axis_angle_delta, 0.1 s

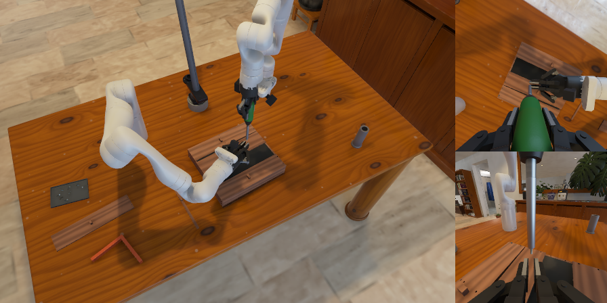R 406 29 887, -49 84 -25, 87 50 0, 8. L 394 46 1080, 1 -1 -100, 50 -87 1, 39. Camera 1078 -391 1966, -51 27 -82, 45 89 1

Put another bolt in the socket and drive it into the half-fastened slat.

right position: 0.0 0.0 0.0; gripper: 0.9
left position: 0.0 0.0 0.1; rotation: 0.87 0.44 -0.23 0.1; gripper: 0.0
